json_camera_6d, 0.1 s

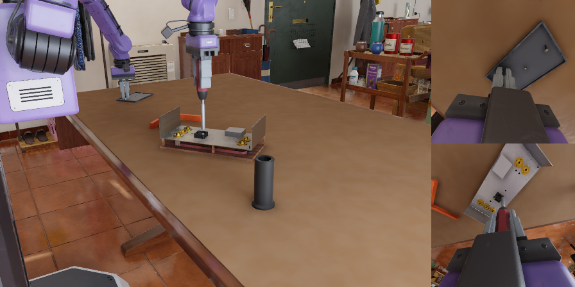R -36 -163 1023, 1 94 35, 44 31 -84, 28. L -385 -207 1645, 1 93 38, 98 -9 20, 7. Base. Camera 1155, -2 -94 -35
{"right": {"position": [-0.036, -0.163, 1.023], "rotation": [0.897, -0.167, 0.409, 0.442, 0.313, -0.841], "gripper": 0.028}, "left": {"position": [-0.385, -0.207, 1.645], "rotation": [-0.216, -0.365, 0.905, 0.976, -0.090, 0.197], "gripper": 0.007}, "base": [0.000, 0.000, 0.000]}

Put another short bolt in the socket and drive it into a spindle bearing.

{"right": {"position": [-0.036, -0.164, 1.023], "rotation": [0.897, -0.168, 0.409, 0.442, 0.313, -0.841], "gripper": 0.000}, "left": {"position": [-0.385, -0.203, 1.647], "rotation": [-0.219, -0.365, 0.905, 0.976, -0.092, 0.199], "gripper": 0.008}, "base": [0.000, 0.000, 0.000]}
